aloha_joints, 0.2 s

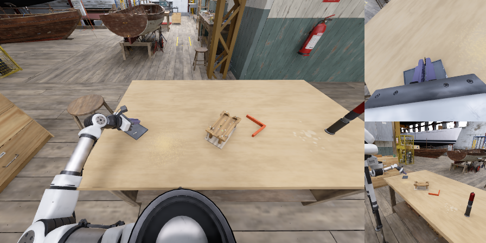R joints -95 70 81 100 80 60 45, 745 264 77, 63 -44 -64, -63 -77 -10, 6. Torso joints 555. Base. Head 0 46. Camera 250 0 588, 69 0 -72, 0 -100 0
[-1.651, 1.217, 1.416, 1.750, 1.395, 1.042, 0.787, 0.06, 0.555, 0.000, 0.000, 0.000, -0.001, 0.804]

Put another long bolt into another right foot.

[-1.642, 1.310, 1.433, 1.899, 1.497, 1.032, 0.685, 0.00, 0.555, 0.000, 0.000, 0.000, -0.002, 0.805]
